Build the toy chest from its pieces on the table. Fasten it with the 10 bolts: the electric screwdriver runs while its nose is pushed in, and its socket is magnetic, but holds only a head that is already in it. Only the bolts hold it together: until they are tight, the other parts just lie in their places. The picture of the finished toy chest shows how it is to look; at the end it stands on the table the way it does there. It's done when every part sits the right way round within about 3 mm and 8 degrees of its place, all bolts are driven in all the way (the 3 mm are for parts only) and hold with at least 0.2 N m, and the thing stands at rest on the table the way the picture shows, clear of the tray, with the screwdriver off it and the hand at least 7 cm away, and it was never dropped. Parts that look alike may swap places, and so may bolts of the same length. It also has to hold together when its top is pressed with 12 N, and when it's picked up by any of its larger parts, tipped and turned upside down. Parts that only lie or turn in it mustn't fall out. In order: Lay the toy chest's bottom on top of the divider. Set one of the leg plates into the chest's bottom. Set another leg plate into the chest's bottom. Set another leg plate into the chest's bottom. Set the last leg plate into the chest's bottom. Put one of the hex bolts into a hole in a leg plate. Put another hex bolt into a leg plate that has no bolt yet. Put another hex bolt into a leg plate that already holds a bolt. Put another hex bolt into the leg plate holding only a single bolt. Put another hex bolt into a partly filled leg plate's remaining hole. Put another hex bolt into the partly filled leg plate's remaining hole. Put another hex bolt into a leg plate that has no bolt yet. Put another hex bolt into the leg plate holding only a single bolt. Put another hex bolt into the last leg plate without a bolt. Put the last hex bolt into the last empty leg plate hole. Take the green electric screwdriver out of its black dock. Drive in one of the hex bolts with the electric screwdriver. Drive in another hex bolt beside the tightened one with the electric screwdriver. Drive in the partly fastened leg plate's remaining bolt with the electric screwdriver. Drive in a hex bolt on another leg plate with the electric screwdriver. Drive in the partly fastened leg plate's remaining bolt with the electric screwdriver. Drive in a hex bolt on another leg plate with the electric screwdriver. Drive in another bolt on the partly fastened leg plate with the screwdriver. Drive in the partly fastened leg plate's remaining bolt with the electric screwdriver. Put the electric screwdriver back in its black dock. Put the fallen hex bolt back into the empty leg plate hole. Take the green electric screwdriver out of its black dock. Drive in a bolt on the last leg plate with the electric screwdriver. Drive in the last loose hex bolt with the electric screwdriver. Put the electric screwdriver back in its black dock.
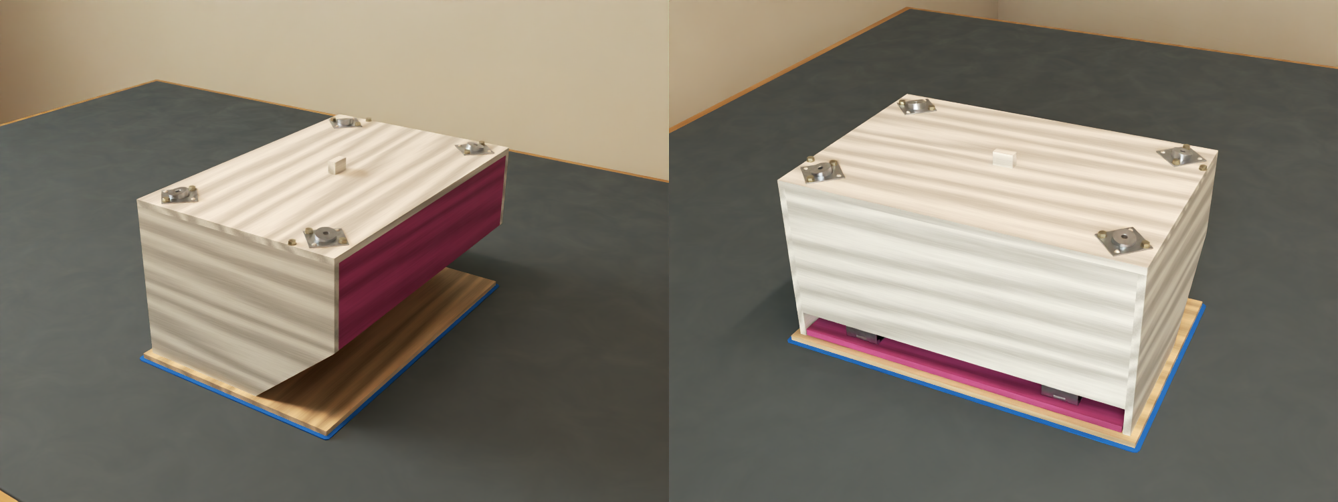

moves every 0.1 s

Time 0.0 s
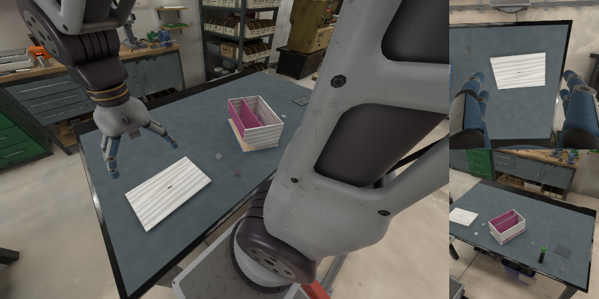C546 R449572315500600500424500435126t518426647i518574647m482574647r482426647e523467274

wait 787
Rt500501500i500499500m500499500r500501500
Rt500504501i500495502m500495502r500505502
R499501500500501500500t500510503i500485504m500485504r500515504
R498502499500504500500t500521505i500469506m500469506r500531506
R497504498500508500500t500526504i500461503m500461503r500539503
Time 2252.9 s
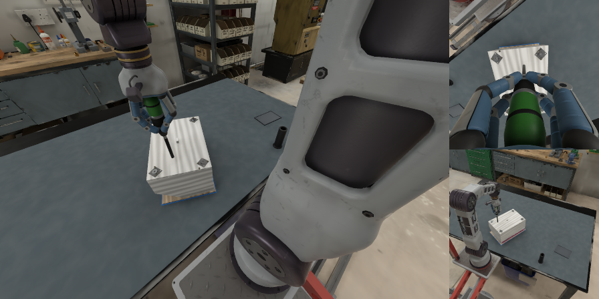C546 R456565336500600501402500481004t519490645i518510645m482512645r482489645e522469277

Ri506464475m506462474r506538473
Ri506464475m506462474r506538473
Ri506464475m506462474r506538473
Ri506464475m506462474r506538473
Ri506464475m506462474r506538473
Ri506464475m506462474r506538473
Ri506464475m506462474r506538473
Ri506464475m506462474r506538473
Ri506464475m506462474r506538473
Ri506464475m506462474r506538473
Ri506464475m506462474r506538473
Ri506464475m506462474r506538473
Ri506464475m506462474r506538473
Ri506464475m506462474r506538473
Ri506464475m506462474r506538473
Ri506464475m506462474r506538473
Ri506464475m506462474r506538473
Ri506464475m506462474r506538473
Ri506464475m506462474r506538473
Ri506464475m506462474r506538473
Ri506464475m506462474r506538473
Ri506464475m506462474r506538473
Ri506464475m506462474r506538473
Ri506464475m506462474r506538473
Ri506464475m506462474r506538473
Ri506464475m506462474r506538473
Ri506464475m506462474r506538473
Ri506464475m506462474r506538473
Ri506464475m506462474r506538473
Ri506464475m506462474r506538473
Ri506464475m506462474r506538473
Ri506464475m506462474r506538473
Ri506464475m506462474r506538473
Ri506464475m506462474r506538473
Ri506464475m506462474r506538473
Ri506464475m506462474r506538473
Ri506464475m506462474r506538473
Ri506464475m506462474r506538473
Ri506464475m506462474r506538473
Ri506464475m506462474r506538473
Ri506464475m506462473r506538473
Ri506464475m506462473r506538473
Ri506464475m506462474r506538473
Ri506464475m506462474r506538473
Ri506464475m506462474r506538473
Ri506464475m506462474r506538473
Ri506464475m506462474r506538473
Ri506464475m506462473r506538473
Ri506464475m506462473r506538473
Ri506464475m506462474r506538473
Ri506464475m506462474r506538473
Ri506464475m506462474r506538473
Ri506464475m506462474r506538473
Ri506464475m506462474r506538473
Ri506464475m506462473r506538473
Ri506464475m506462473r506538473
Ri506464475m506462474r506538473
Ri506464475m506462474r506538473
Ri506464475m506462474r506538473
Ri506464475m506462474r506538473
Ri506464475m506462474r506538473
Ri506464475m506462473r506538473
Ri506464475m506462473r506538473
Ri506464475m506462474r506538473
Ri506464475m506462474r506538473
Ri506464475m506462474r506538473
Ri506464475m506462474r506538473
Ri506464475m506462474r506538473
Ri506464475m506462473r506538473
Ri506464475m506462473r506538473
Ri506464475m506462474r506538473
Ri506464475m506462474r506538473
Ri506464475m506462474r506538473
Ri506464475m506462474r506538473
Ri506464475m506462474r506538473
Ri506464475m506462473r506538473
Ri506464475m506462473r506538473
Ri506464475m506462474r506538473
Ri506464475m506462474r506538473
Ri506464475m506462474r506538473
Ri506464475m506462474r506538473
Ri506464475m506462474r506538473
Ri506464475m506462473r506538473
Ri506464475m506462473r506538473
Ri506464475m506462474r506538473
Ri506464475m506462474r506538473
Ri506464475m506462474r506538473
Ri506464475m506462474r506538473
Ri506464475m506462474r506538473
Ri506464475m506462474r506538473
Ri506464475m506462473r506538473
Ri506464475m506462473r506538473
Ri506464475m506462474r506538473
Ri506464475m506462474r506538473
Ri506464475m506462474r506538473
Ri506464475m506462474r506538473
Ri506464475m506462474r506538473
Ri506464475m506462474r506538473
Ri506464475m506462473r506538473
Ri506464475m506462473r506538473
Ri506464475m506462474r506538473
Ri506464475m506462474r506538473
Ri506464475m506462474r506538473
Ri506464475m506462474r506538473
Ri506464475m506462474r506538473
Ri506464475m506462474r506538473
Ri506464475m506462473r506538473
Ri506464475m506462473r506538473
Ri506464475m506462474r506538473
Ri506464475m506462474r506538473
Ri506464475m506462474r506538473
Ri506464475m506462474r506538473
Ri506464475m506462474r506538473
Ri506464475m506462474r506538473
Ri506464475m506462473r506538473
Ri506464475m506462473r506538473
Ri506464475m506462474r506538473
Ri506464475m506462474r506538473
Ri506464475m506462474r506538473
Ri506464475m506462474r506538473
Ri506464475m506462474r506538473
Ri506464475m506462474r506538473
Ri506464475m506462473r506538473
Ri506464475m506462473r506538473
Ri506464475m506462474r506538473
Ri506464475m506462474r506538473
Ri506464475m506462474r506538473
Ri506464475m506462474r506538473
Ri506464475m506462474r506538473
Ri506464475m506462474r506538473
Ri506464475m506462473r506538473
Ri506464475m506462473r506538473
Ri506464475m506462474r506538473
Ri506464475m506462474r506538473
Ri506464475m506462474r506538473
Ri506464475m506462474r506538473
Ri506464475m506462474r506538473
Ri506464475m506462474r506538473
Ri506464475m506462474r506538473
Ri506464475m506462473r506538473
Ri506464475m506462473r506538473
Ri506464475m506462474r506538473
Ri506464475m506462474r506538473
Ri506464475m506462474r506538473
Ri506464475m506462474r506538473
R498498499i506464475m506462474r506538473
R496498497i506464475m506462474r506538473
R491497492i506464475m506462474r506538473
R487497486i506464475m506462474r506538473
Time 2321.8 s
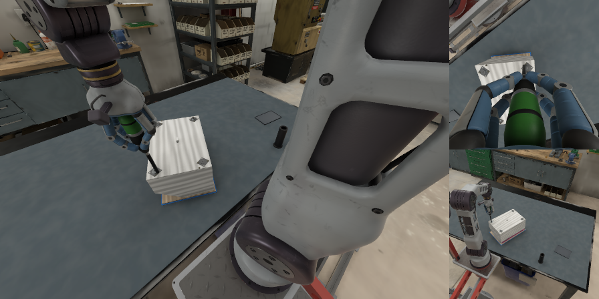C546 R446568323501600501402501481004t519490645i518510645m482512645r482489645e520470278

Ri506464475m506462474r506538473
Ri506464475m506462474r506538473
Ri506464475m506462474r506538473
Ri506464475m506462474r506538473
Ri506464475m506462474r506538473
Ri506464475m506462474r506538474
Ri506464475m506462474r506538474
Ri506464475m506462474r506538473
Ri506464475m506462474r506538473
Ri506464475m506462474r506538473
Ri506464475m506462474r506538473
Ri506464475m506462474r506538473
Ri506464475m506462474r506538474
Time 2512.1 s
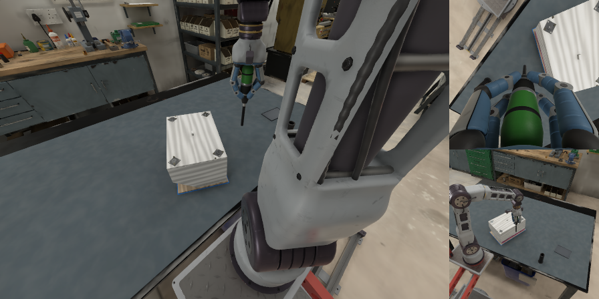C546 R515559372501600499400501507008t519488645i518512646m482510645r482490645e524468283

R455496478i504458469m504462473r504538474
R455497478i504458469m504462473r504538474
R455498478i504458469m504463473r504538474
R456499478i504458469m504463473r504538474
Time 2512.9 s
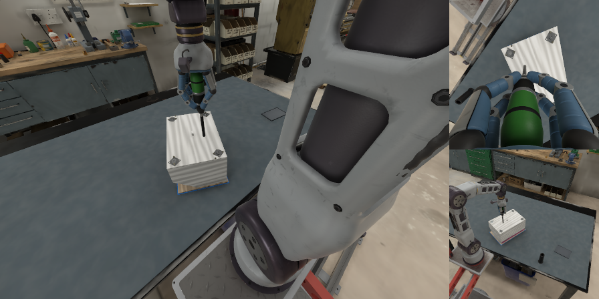C546 R480558355502600499400502507008t519488645i518512646m482510645r482490645e523468277

R457504478i504459469m504463473r504538474
R459504479i504459469m504463473r504538474
R463506481i504459469m504463473r504538474
R469507484i504459469m504463473r504538474
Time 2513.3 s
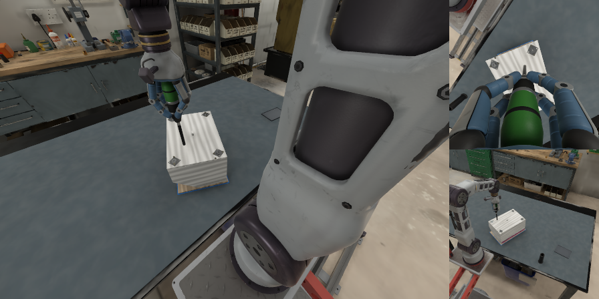C546 R463561346502600499400502507008t519488645i518512646m482510645r482490645e521468279

R477507488i504459469m504463473r504538474
R485506492i504459469m504463473r504538474
R493504496i504459469m504463473r504538474
R497502499i504459469m504463473r504538474
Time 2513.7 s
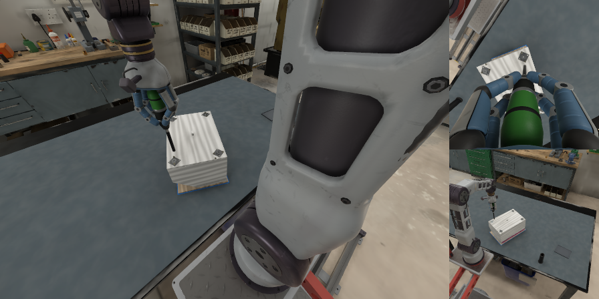C546 R456563343502600499400502507008t519488645i518512646m482510645r482490645e518468281

Ri504459469m504463473r504538474
Ri504459469m504463473r504538474
Ri504459469m504463473r504538474
Ri504459469m504463473r505538474
Ri504459469m504463473r505538474
Ri504459469m504463473r505538474
Ri504459469m504463473r505538474
Ri504459469m505463473r505538474
Ri504459469m505463473r505538474
Ri504459469m505463473r505538474
Ri504459469m505463473r505538474
Ri504459469m505463473r505538474
Ri504459469m505463473r505538474
Ri504459469m505463473r505538474
Ri504459469m505463473r505538474
Ri504459469m505463473r505538474
Ri504459469m505463473r505538474
Ri504459469m505463473r505538474
Ri504459469m505463473r505538474
Ri504459469m505463473r505538474
Ri504459469m505463473r505538474
Ri504459469m505463473r505538474
Ri504459469m505463473r505538474
Ri504459469m505463473r505538474
Ri504459469m505463473r505538474
Ri504459469m505463473r505538474
Ri505459469m505463473r505538474
Ri505459469m505463473r505538474
Ri505459470m505463474r505538475
Ri505459470m505463474r505538475
Ri505459469m505463473r505538474
Rt496526484i505459469m505463473r505537474
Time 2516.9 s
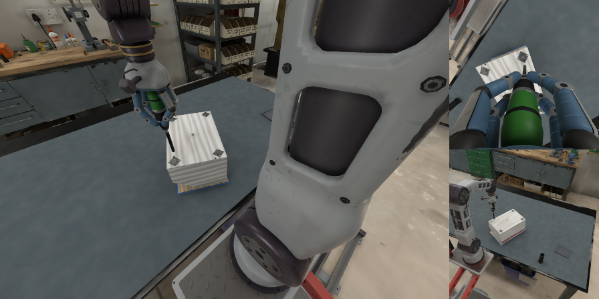C546 R456564343501600498400501507008t519488645i518512646m482510645r482490645e518468281

Ri505459469m505463473r505537474
Ri505459470m505463474r505537475
Ri505459470m505463474r505537475
Rt497527484i505459470m505463474r505537475
Ri505459470m505463474r505537475
Ri505459470m505463474r505537475
Ri505459470m505463474r505537475
Ri505459470m505463474r505537475
Ri505459470m505463474r505537475
Ri505459470m505463474r505537475
Ri505459470m505463474r505537475
Ri505459470m505463474r505537475
Ri505459470m505463474r505537475
Ri505459470m505463474r505537475
Ri505459470m505463474r505537475
Ri505459470m505463474r505537475
Ri505459470m505463474r505537475
Ri505459470m505463474r505537475
Ri505459470m505463474r505537475
Ri505459470m505463474r505537475
Ri505459470m505463474r505537475
Ri505459470m505463474r505537475
Ri505459470m505463474r505537475
Ri505459470m505463474r505537475
Ri505459470m505463474r505537475
Ri505459470m505463474r505537475
Ri505459470m505463474r505537475
Ri505459470m505463474r505537475
Ri505459470m505463474r505537475
Ri505459470m505463474r505537475
Ri505459470m505463474r505537475
Ri505459470m505463474r505537475
Ri505459470m505463474r505537475
Ri505459470m505463474r505537475
Ri505459470m505463474r505537475
Ri505459470m505463474r505537475
Ri505459470m505463474r505537475
Ri505459470m505463474r505537475
Ri505459470m505463474r505537475
Ri505459470m505463474r505537475
Ri505459470m505463474r505537475
Ri505459470m505463474r505537475
Ri505459470m505463474r505537475
Ri505459470m505463474r505537475
Ri505459470m505463474r505537475
Ri505459470m505463474r505537475
R500500499i505459470m505463474r505537475
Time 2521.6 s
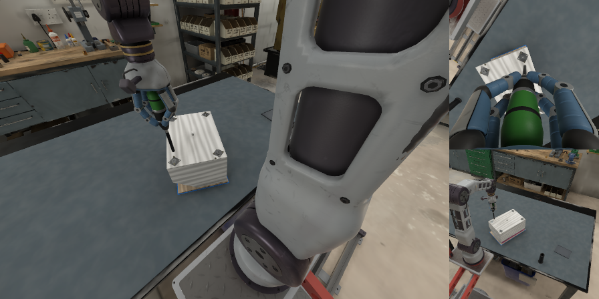C546 R456564343501600498400501507008t519488645i518512646m482510645r482490645e518468281

R500501497i505459470m505463474r505537475
R500501495i505459470m505463474r505537475
R501501493i505459470m505463474r505537475
R501502494499500500500i505459470m505463474r505537475
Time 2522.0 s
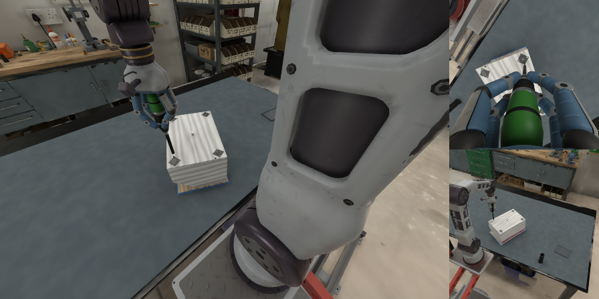C546 R456565340501600498400501507008t519488645i518512646m482510645r482490645e519468280

R501503495i505459470m505463474r505537475
R500503498i505459470m505463474r505537475
Ri505459470m505463474r505537475
R500500500i505459470m505463474r505537475
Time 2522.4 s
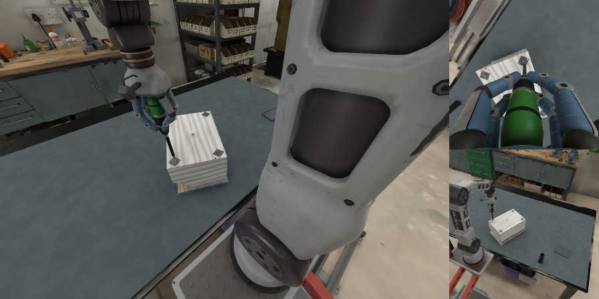C546 R456566340501600498400502507008t519488645i518512646m482510645r482490645e519468280

Ri505459470m505463474r505537475
Ri505459470m505463474r505537475
Ri505459470m505463474r505537475
Ri504459470m505463474r505537475
Ri504459470m505463474r505537475
Ri504459470m505463474r505537475
Ri504459470m505463474r505537475
Ri504459470m505463474r505537475
Ri504459470m505463474r505537475
Ri504459470m505463474r505537475
Ri504459470m505463474r505537475
Ri504459470m505463474r505537475
Ri504459470m505463474r505537475
Ri504459470m505463474r505537475
Ri504459470m505463474r505537475
Ri504459470m505463474r505537475
Ri504459470m505463474r505537475
Ri504459470m505463474r505537475
Ri504459470m505463474r505537475
Rt497527483i504459470m505463474r505537475
Ri504459470m505463474r505537475
Ri504459470m505463474r505537475
Ri504459470m505463474r505537475
Ri504459470m505463474r505537475
Ri504459470m505463474r505537475
Ri504459470m505463474r505537475
Ri504459470m505463474r505537475
Ri504459470m505463474r505537475
Ri504459470m505463474r505537475
Ri504459470m505463474r505537475
Ri504459470m505463474r505537475
Ri504459470m505463474r505537475
Ri504459470m505463474r505537475
Ri504459470m505463474r505537475
Ri504459470m505463474r505537475
Ri504459470m505463474r505537475
Ri504459470m505463474r505537475
Ri504459470m505463474r505537475
Ri504459470m505463474r505537475
Ri504459470m505463474r505537475
Ri504459470m505463474r505537475
Ri504459470m505463474r505537475
Ri504459470m505463474r505537475
Ri504459470m505463474r505537475
Ri504459470m505463474r505537475
R500502500i504459470m505463474r505537475
R500504500i504459470m505463474r505537475
R500505500i504459470m505463474r505537475
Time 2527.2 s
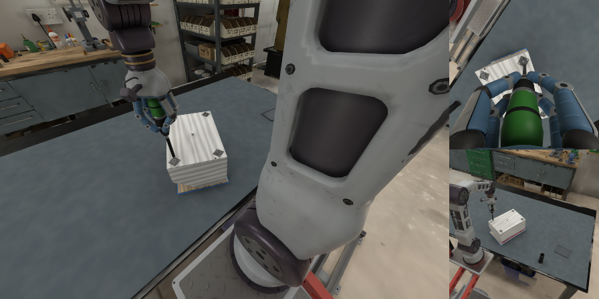C546 R456567340501600498400501507008t519488645i518512646m482510645r482490645e518468281

R500505500i504459470m505463474r505537475
R500506499i504459470m505463474r505537475
Ri504459470m505463474r505537475
R501503499i504459470m505463474r505537475
